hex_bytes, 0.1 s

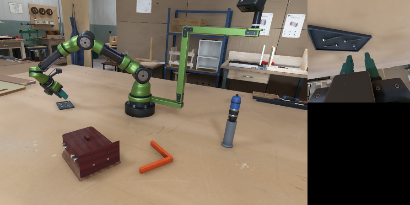R -510 402 1125, 28 75 60, -90 0 43, 30. Camera 450, 2 35 94, 100 -5 0

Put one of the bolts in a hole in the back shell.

8397EB830800800800E14
